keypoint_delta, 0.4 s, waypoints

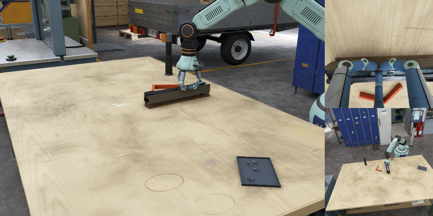R 98 438 1426, -5 100 -2, -100 -5 -1, 13, tips 0 -13 131, 11 6 131, -15 9 133. Base. Camera 489, 0 34 94, 100 1 0

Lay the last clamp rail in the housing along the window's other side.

R499501503488500499513501499t500501500i497500499m506497497 B500500500
